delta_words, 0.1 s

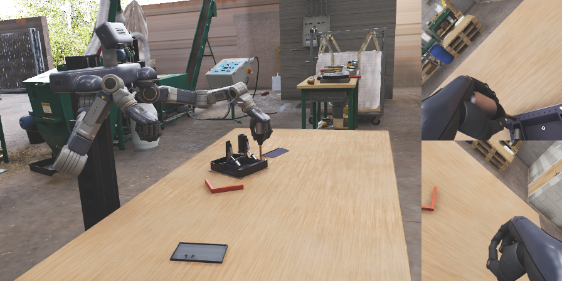R -233 325 1369, 0 100 1, 93 0 -37, 0, tips 16 44 106, 19 50 107, 6 43 71, -10 41 63, -21 39 58. L 199 426 1771, -1 100 0, -86 -1 51, 25, tips 22 -25 124, 25 -65 125, 5 -64 125, -10 -43 56, -22 -42 51. Base. Camera 580, -1 23 97, 100 6 0

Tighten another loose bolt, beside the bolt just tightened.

R right 0t502502499i500498499m500500500r500500499l500500500 L left 2 down 6 near 2 cw 1 close 15t495461484i496521492m501513494r500500500l501501501 B500500500
